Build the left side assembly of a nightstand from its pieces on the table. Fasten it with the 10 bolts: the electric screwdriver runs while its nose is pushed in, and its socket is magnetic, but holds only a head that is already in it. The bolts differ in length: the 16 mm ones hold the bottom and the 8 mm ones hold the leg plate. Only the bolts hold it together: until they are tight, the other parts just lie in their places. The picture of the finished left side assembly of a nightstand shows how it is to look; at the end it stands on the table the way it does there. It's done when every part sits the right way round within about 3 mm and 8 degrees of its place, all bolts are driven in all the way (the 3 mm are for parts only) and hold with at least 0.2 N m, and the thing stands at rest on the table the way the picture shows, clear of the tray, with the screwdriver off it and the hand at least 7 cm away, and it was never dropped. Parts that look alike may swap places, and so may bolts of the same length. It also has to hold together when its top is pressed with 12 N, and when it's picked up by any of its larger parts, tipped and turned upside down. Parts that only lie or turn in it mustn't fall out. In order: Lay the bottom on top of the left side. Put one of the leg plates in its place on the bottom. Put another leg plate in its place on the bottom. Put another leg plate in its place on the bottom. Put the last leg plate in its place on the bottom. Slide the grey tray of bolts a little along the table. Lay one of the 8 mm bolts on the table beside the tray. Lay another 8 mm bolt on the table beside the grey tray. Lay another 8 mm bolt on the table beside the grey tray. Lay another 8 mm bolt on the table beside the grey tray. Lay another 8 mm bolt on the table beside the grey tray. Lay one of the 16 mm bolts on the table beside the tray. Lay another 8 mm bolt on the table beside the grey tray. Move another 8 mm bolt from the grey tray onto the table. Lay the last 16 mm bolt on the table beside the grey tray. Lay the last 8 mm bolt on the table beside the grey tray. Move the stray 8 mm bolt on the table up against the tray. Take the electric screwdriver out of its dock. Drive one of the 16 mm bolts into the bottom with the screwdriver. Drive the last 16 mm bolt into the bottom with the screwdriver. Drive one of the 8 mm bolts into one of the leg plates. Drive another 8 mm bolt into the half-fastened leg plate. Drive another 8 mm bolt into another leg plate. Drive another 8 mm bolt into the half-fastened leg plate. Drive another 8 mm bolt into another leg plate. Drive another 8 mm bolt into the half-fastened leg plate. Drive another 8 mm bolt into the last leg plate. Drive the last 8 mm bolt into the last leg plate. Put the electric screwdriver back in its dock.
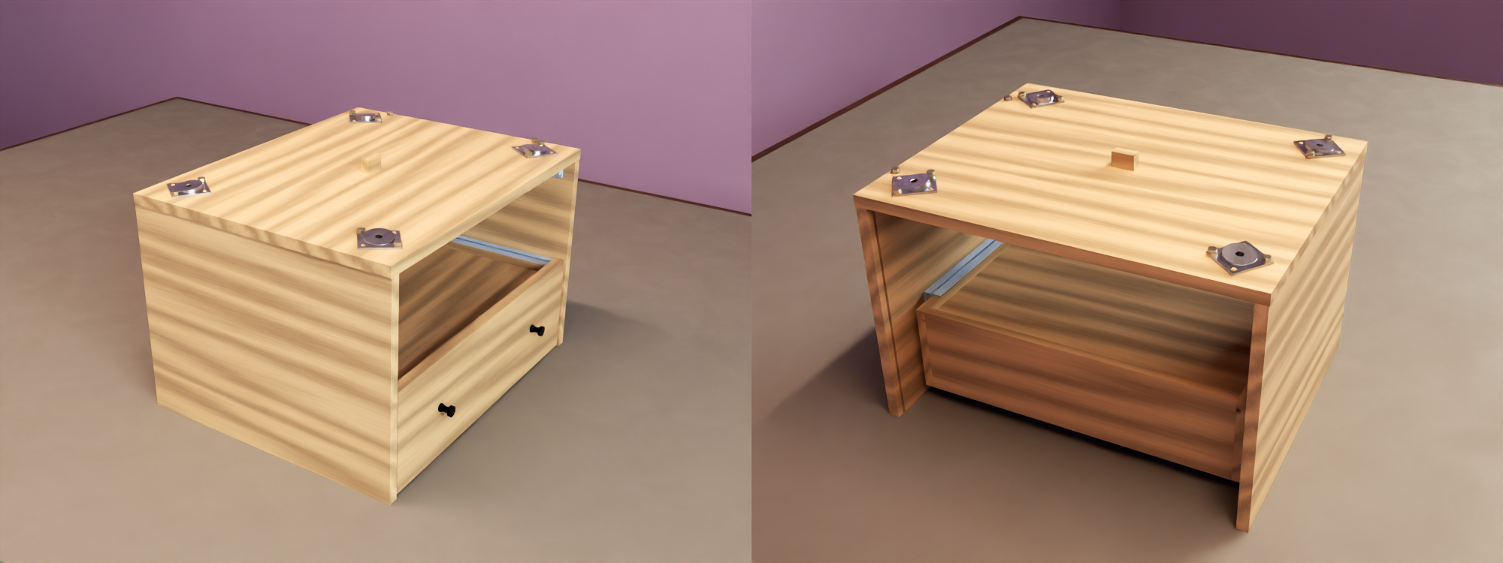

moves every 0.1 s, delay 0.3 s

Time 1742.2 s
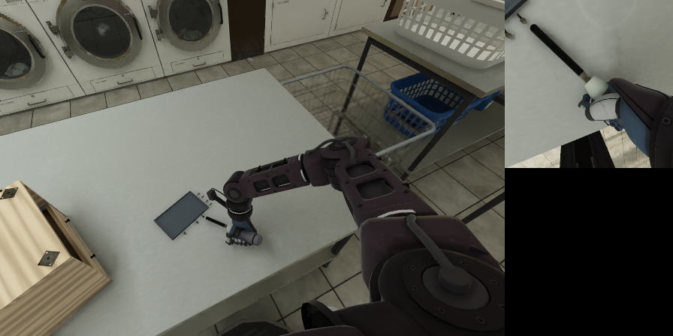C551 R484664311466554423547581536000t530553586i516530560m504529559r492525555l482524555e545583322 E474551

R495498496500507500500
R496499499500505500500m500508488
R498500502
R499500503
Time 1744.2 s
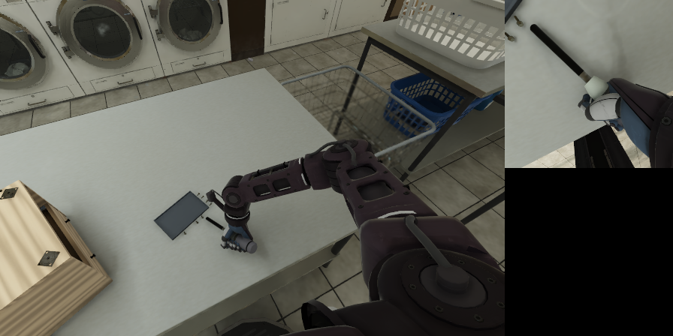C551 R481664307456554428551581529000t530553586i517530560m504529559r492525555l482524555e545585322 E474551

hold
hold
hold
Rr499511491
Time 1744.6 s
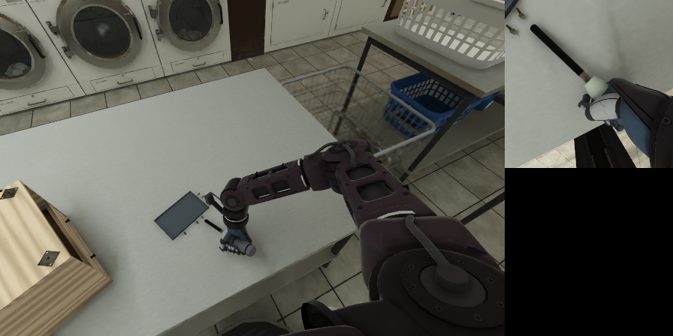C551 R480663306456554428551581529000t530553586i516530560m504529559r493525555l482524554e545585322 E474551

hold
hold
hold
hold
hold
Rl500509484
hold
hold
hold
hold
Rm501508488
hold
hold
Rm500508488
hold
hold
hold
hold
hold
Rl500510485
Rm499508488
hold
hold
hold
hold
hold
Rm500508488
hold
hold
hold
hold
hold
Rr498511491l500509485
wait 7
R500498500
R500495500r499511491
R501493502501501500500
R504495506
R505498507
Rl499509485
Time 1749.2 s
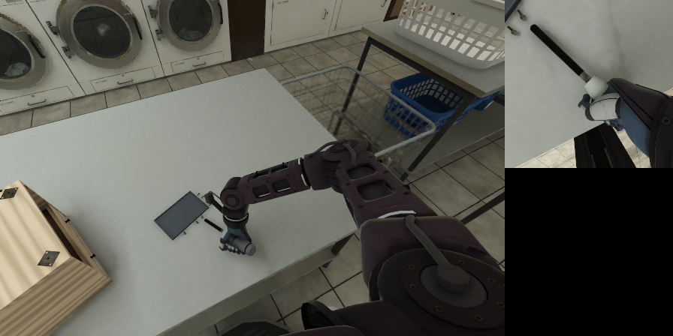C551 R480662306456554428551581529000t530553586i516530560m504529559r492525555l482524554e545585322 E474551

hold
hold
Rm501508488
hold
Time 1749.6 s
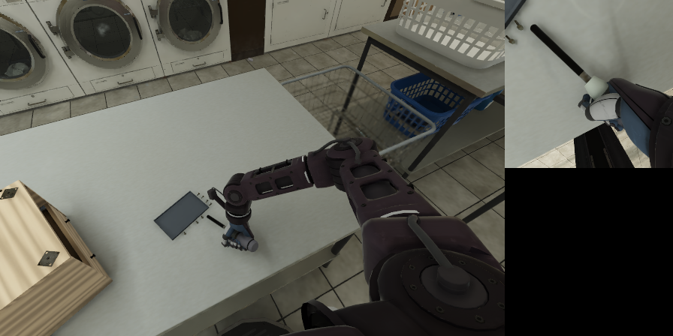C551 R481662308455554429551581529000t530553586i516530560m504529559r492525555l482524554e547584322 E474551

Rl500509485
Rm500508488
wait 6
Rm499508488
hold
hold
hold
hold
Rm500508488
hold
hold
hold
Rr499510490
hold
hold
hold
hold
hold
Rr499511491
hold
hold
hold
hold
hold
Rm501508488
hold
hold
Rm500508488l501509485
hold
hold
hold
Rl500509485
hold
hold
Rm499508488
R498499499
R494500497l499509485
R491501495
R493504495i502509485
R496504497
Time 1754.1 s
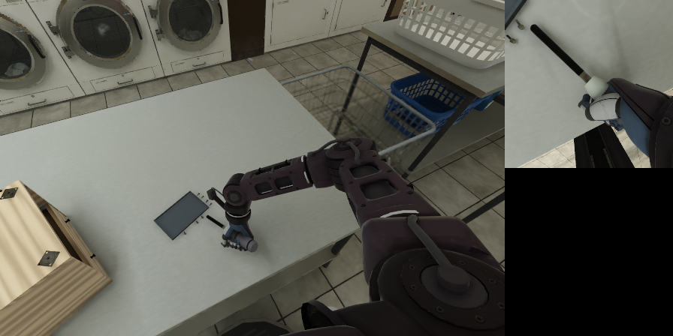C551 R481662308455554429551581529000t530553586i516530560m504529559r493525555l483524555e546584322 E474551

hold
R500500499m500508488r498511491
hold
hold
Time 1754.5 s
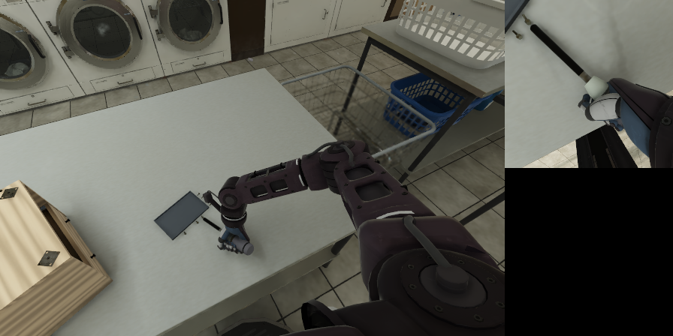C551 R478663307455554429551581529000t530553586i517530560m504529559r493525555l482524554e544585322 E474551

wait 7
Ri501509485
hold
R498498499497503502500
R496496498493506506500r499511491
R495494497491508509500
R494494497491509509500
R496496498494507506500l500509485
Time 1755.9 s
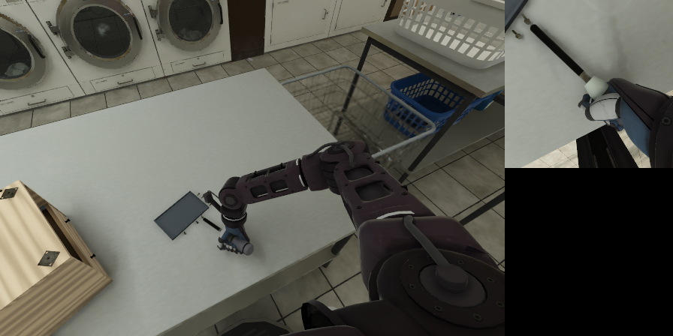C551 R478663307454552428551582527000t530553586i516530560m504529559r492525555l482524554e544585321 E474551

hold
Rm501508488
hold
hold
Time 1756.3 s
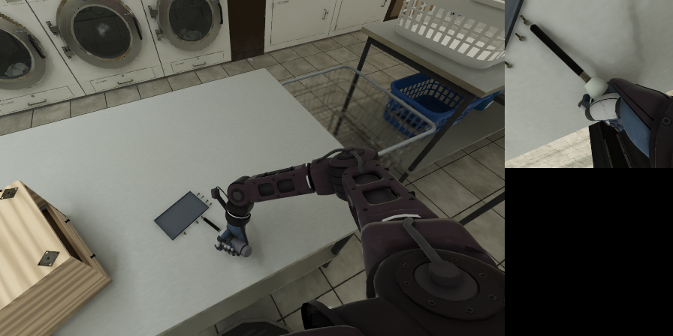C551 R476661306441537429543590511000t530553586i516530560m504529559r492525555l482524554e548588319 E474551

Rm500508488
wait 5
R498500499
R496500500
R496500501m499508488r499510490
R498500501
R499501501
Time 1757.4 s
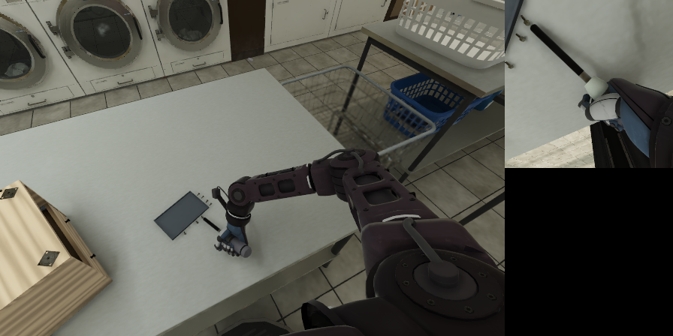C551 R475661306440537429543590511000t530553586i516530560m505529559r492525555l482524554e549588319 E474551

R498501500
R498500500
R498499500m500508488
R498499501
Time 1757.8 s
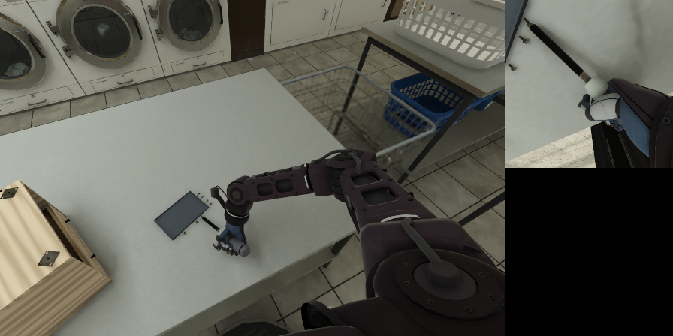C551 R474661307440537429543590511000t530553586i516530560m504529559r493525555l482524554e547589319 E474551

R497499501r499511491
hold
hold
hold
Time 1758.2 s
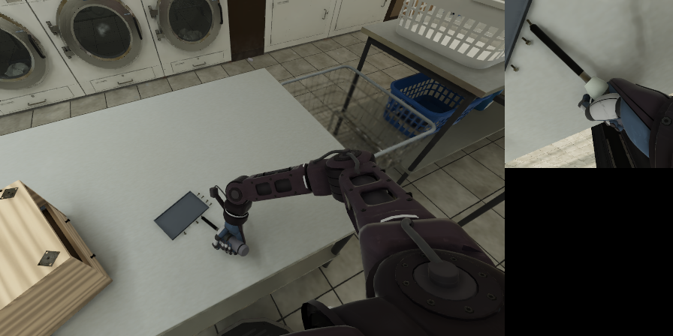C551 R474661307440537429542590511000t530553586i516530560m504529559r493525555l482524554e547589319 E474551

hold
hold
hold
hold
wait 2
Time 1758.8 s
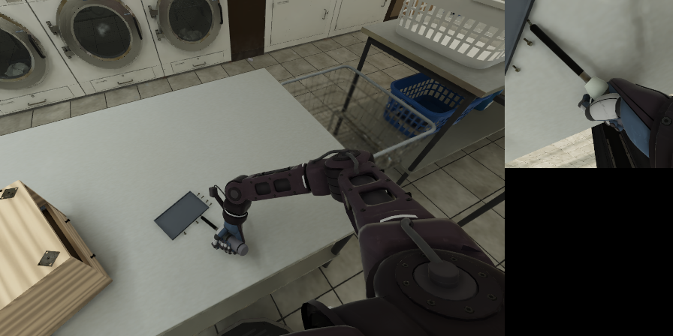C551 R473661307440537429543590511000t530553586i516530560m504529559r493525555l482524554e546589319 E474551

hold
R499500500
hold
Rm501508488
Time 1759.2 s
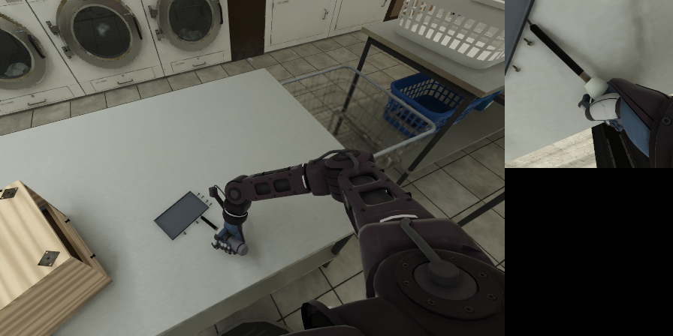C551 R473661307440537429543590511000t530553586i516530560m504529559r493525555l482524554e546589319 E474551

hold
hold
Rm500508488
hold
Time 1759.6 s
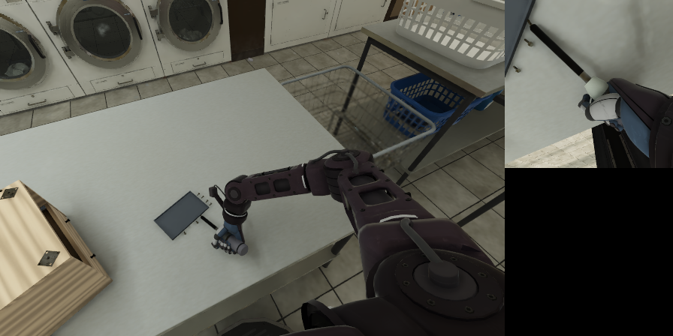C551 R473662307440537429542590511000t530553586i516530560m505529559r493525555l482524554e546589319 E474551

hold
hold
R499499499499500501500
R499498500496502504500
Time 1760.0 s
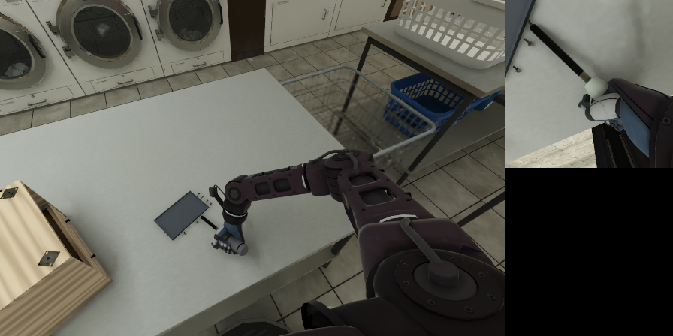C551 R473662307440537429542590511000t530553586i516530560m505529559r493525555l482524554e546589319 E474551

R498497500493504506500e504503497
R498496500492504507500
R498496500492504507500m499508488
R498496500492505507500
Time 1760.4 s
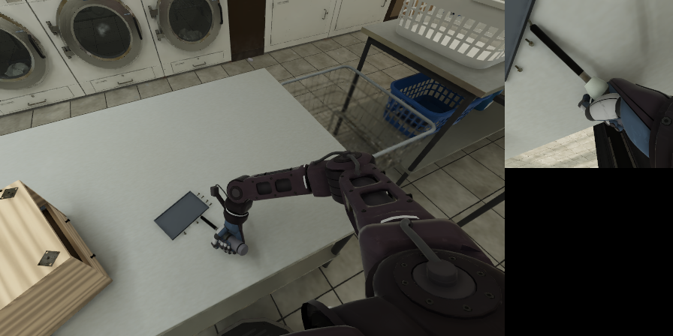C551 R473661307437532429539592507000t530553586i516530560m505529559r493525555l482524554e547589319 E474551

R498496501492505507500r498511491
R498496501492504507500
R498496501493504506500m500508488
R498498500496502504500
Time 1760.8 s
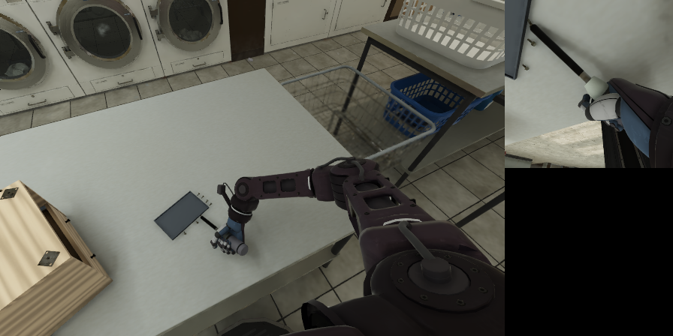C551 R472659308430516431529596494000t530553586i516530560m504529559r493525555l482524554e549592317 E474551

hold
R499499500
R499498500
R499497500
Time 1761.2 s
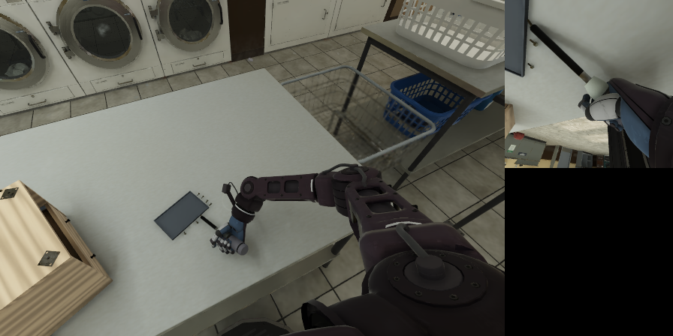C551 R471657308426505433521597485000t530553586i516530560m504529559r492525555l482524554e550595314 E474551

hold
R501499498r499511491
R502499496
R504499494
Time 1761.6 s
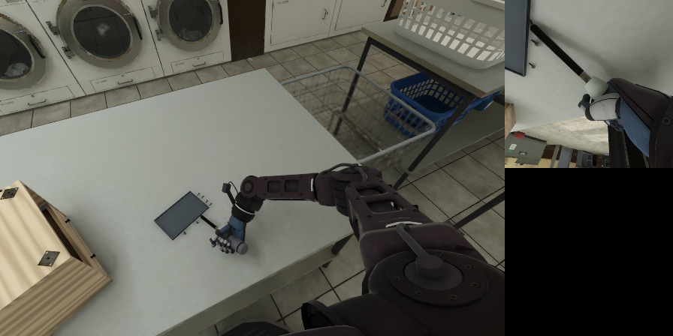C551 R471657308426505433521597485000t530553586i516530560m504529559r492525555l482524554e550594314 E474551

R504498495
hold
R500499499
Rm501508488
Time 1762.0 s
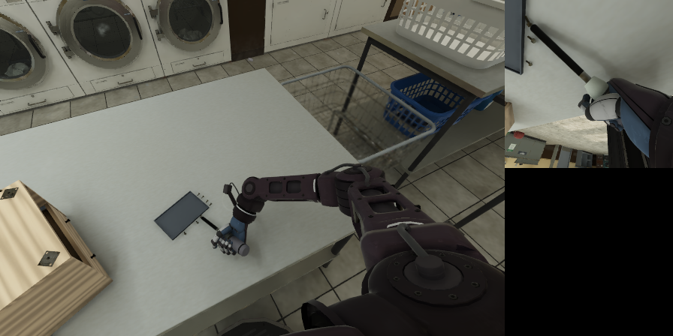C551 R473657307426505433521597485000t530553586i516530560m504529559r492525555l482524554e552594314 E474551

hold
hold
Rm500508488
hold
hold
Ri502508485
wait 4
Rm499508488
hold
R502499499500498499500
R505499500500496499500
R503499499501496500500m500508488
R499501496
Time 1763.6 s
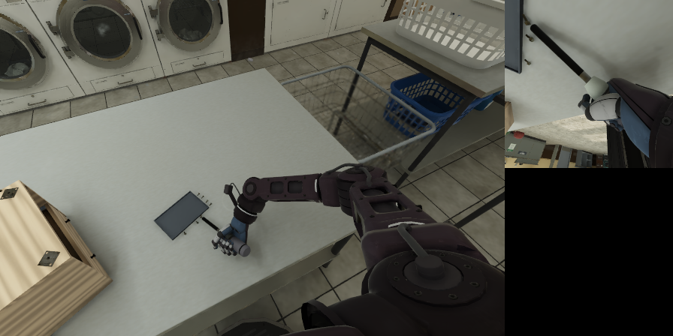C551 R473656307427505432521597485000t530553586i517530560m504529559r492525555l482524554e552594314 E474551

R495502493
R494503494500499499500
R494502497i501509485
R495500501
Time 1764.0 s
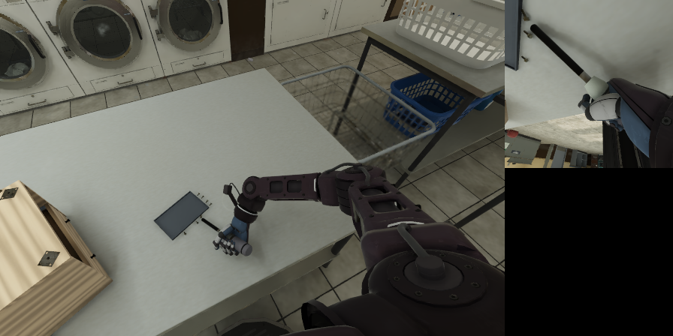C551 R474657306430505429521597486000t530553586i517530560m504529559r492525555l482524554e552594314 E474551

R496499503r499510490
R497500504
R499500503
R501499501
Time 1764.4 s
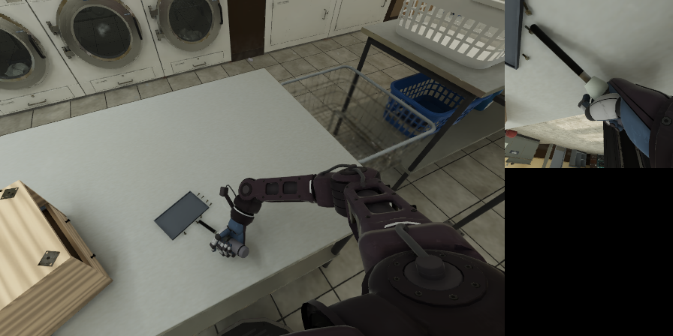C551 R472657306430505429522597486000t530553586i517530560m504529559r492525555l482524554e550595314 E474551

R502499501
R502499501
R502500501r499511491
R502500500
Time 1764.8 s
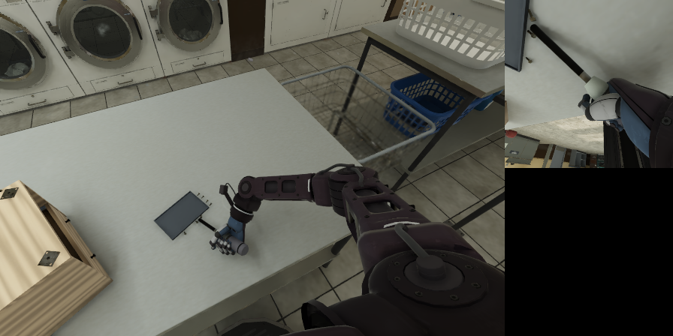C551 R472657307430506429522597486000t530553586i517530560m504529559r493525555l482524554e549595314 E474551

R503500498
R504499496
R505499494
R505499494m501508488
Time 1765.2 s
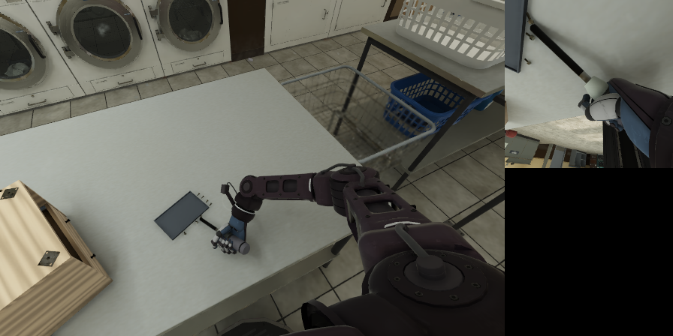C551 R473657307430505429522597486000t530553586i517530560m504529559r493525555l482524554e549595314 E474551

R505499498
R505498502
R504498503m500508488
hold
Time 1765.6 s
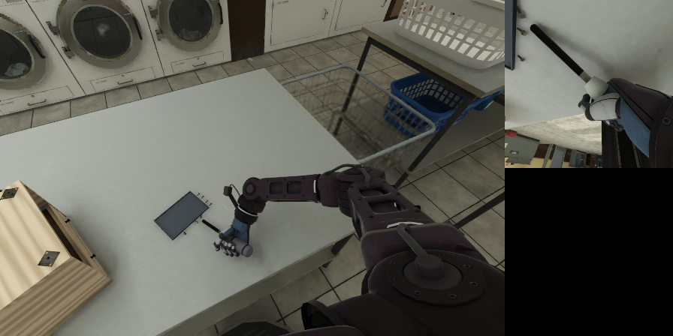C551 R475657306430506429522597486000t530553586i517530560m505529559r493525555l482524554e552594314 E474551

R500499500
hold
hold
hold
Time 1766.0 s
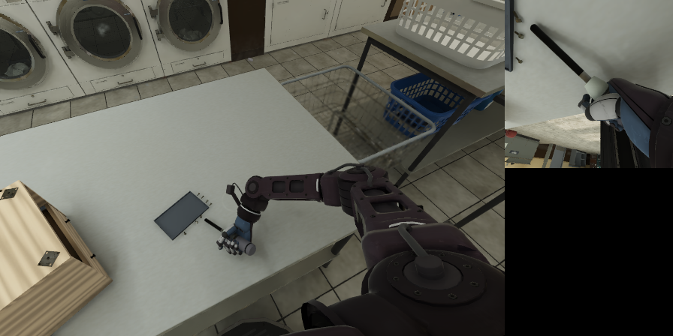C551 R476657307430505429522597486000t530553586i517530560m505529559r493525555l482524554e553594314 E474551

hold
hold
Rm499508488
hold
hold
hold
hold
Rm500508488
Rr498511491
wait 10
Rr499511491
hold
Rm501508488
hold
hold
Rm500508488
hold
hold
hold
hold
hold
hold
hold
hold
Rm499508488
hold
hold
hold
hold
Rm500508488
Rl500509484
R499497499
R499494500
R500494500
hold
R500498499
hold
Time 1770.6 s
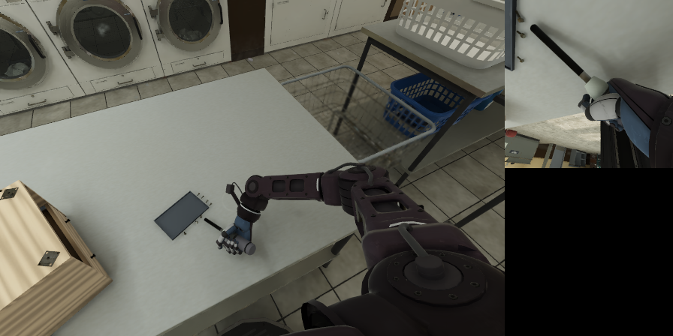C551 R476656307430505429522597486000t530553586i517530560m504529559r493525555l482524554e553593314 E474551

hold
hold
hold
Rr499510490
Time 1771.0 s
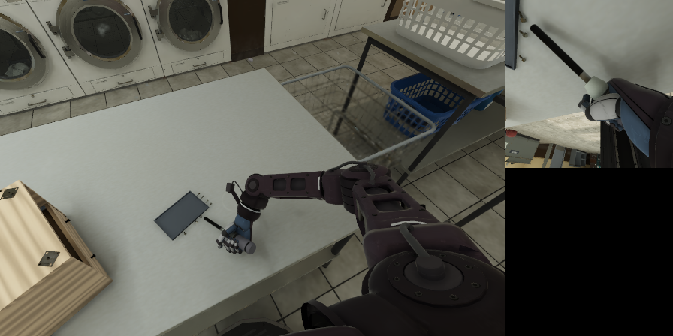C551 R476655307430505429522597486000t530553586i517530560m504529559r493525555l482524554e554593314 E474551

hold
Rm501508488
hold
hold
Rm500508488
Rr499511491
hold
Rl500509485
hold
hold
hold
hold
Rm499508488
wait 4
Rm500508488r498511491
hold
hold
R499495498
R498487496501501499500
R494477491503501498500e509485507
R489470483504501496500
R484474475507501493500
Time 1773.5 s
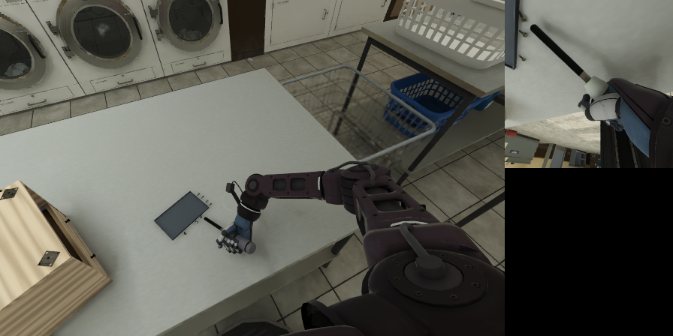C551 R476654307430505429522597486000t530553586i517530560m504529559r492525555l482524554e554593314 E474551

R480486468509502490500
R479504468509502491500
R481521472507502493500
R485529481505501495500
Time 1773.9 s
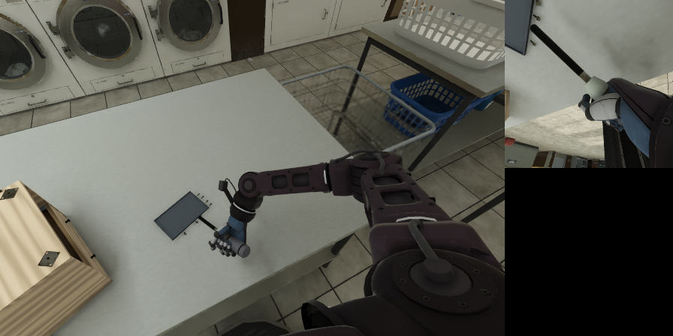C551 R472645301429514431527596491000t530553586i517530560m504529559r492525555l482524554e557586318 E474551

R490527491503500497500r499511491e482511498
R493522499502500498500
R493515504m501508488
R494509504
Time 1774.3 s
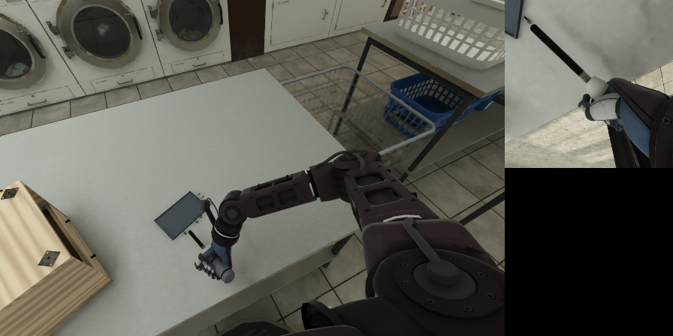C551 R465652290430528434537593500000t530553586i517530560m504529559r492525555l482524554e549589318 E474551

hold
Rm500508488
hold
hold
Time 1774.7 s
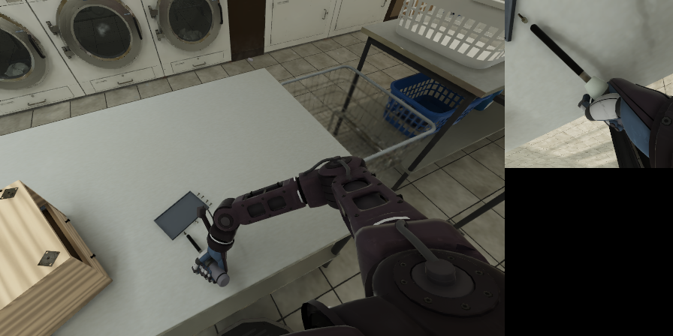C551 R462659290430529435538593501000t530553586i517530560m505529559r493525555l482524554e544592317 E474551

hold
hold
hold
hold
hold
hold
Rm499508488
hold
hold
hold
Rm500508488
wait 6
R499500499
R497502499501501499500
R496503499501502499500
R496503499501502500500
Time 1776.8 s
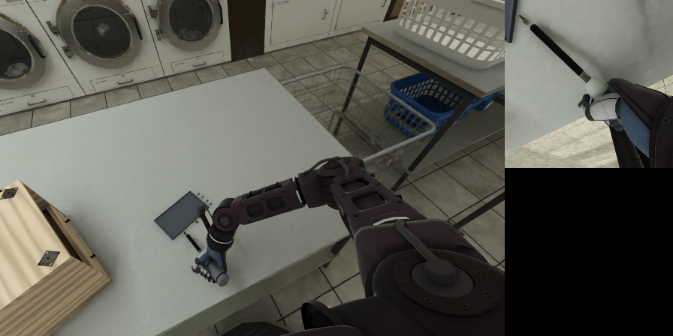C551 R462659291430529435538593501000t530553586i517530560m504529559r493525555l482524554e543592318 E474551

R497502499
R499502499
R500502499m501508488r499510490
R500502499
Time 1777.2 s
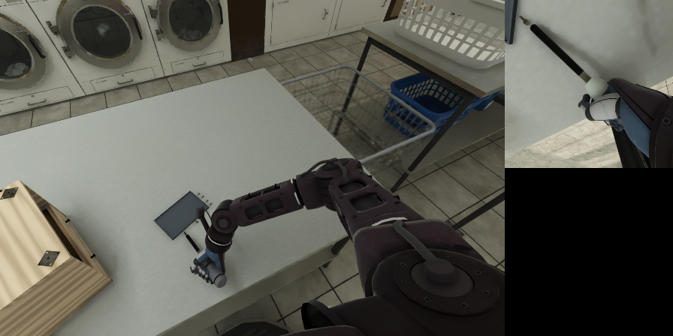C551 R460660291429530437538593501000t530553586i517530560m504529559r493525555l482524554e543593317 E474551

R500499499
hold
Rm500508488
Rr499511491
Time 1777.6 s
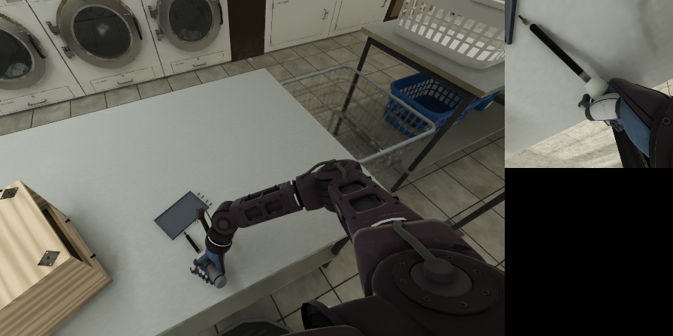C551 R460661291429530437538593502000t530553586i517530560m505529559r493525555l482524554e542593317 E474551

hold
hold
hold
hold
Rm499508488
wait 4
R503500501500497499500m500508488
R506499503500494499500
R507499504500492500500
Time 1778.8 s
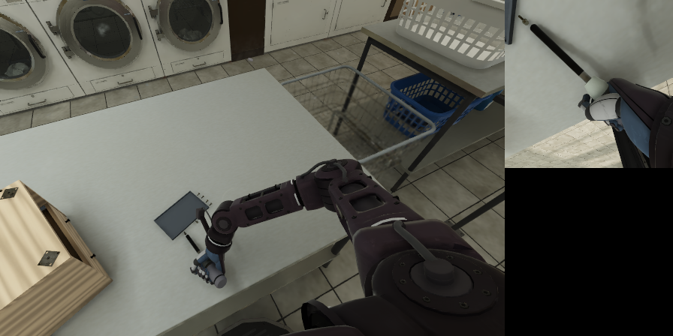C551 R460661291429530437538593501000t530553586i517530560m504529559r493525555l482524554e542593317 E474551

R507499504500492500500
R507499503500493500500
R505499502500494499500
R499500500500496499500
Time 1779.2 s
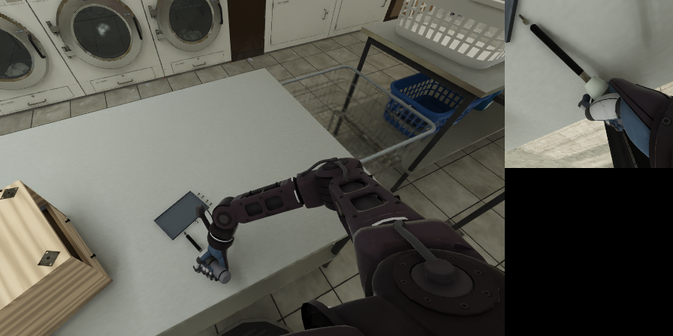C551 R463661292434530431538593504000t530553586i517530560m504529559r493525555l482524554e543593317 E474551

R493500498
R492500497
R493500499r498511491
R494500501
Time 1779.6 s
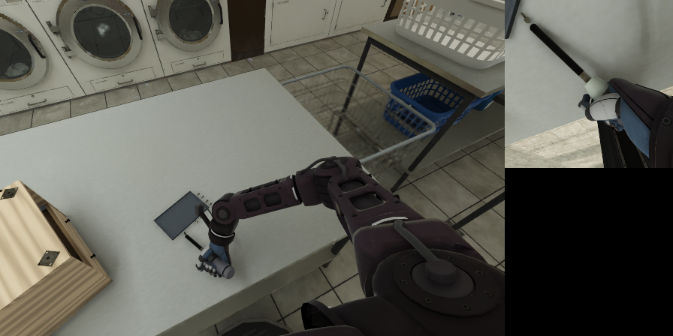C551 R464661292440530426537593507000t530553586i517530560m504529559r493525555l482524554e542592318 E474551

R495500503
R498499503l499509486
R501499502m501508488
R502499501
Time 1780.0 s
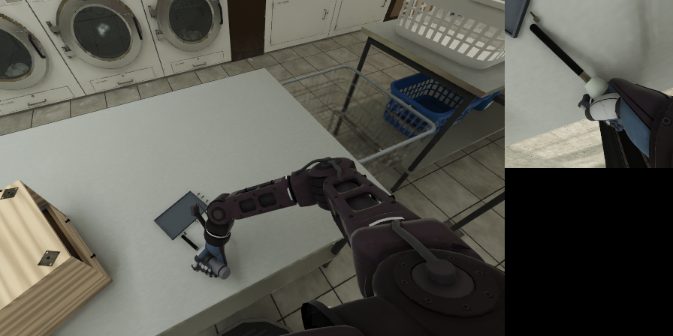C551 R462661293440530426537593507000t530553586i517530560m504529559r492525555l482524554e539593318 E474551

R503499500l500509485
R503500498
R504500495m500508488
R505500494r499511491
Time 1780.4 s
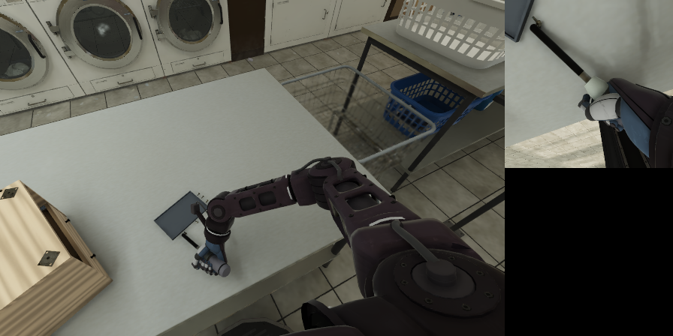C551 R462661294440530426537592507000t530553586i517530560m505529559r492525555l482524555e539593318 E474551

R506500496
R506500500
R506499503
R504499503
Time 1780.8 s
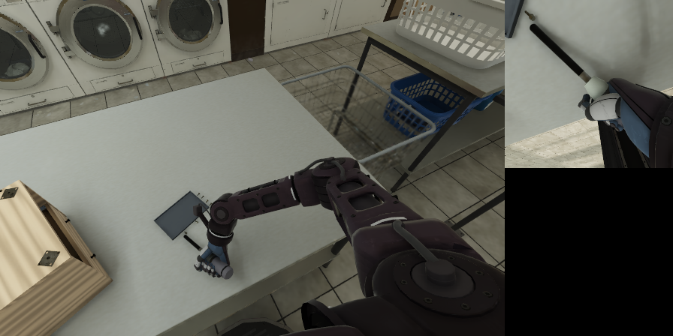C551 R464661292440530426537593507000t530553586i517530560m505529559r492525555l482524555e541593318 E474551

hold
hold
hold
Rm499508488
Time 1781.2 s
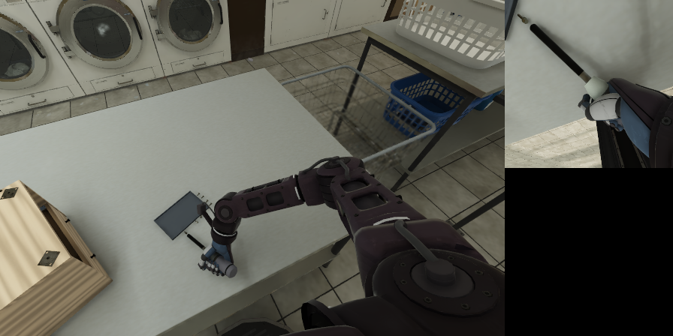C551 R466661293440530426537593507000t530553586i517530560m505529559r492525555l482524555e543592318 E474551

hold
Rl500509484
hold
Rm500508488
hold
hold
hold
hold
Rr499510490
hold
hold
hold
Rm501508488
hold
hold
hold
Rr499511491
Rm500508488
hold
hold
hold
hold
hold
hold
Rm499508488
hold
hold
hold
hold
hold
Rm500508488
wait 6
Rl500509484
Rm501508488
hold
R499499500
R499496500
R499493499
Rm500508488
hold
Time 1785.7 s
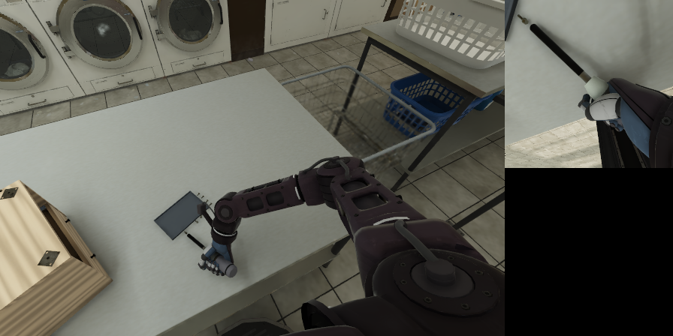C551 R466661293440530426537592507000t530553586i517530560m505529559r493525555l482524554e543592318 E474551

R499499499
hold
hold
Rm499508488
R500499499501500500500
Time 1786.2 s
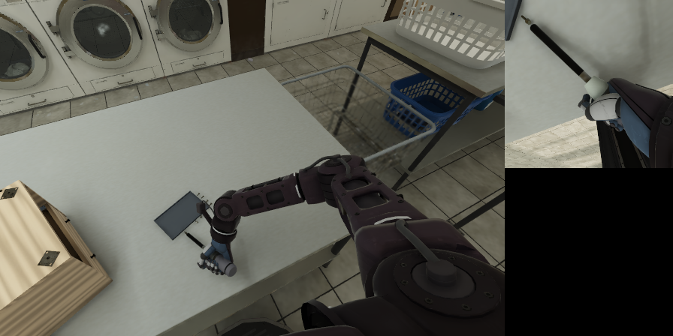C551 R466659293440530426538592506000t530553586i517530560m505529559r493525555l482524554e543591318 E474551

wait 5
Rm500508488
hold
hold
hold
Rr498511491
hold
hold
hold
Rm501508488
hold
Rr499511491
hold
hold
Rm500508488
hold
hold
hold
hold
Rm499508488
hold
hold
hold
R500497499
R500491499
R502483500501499499500
R505472502503499497500m500508488
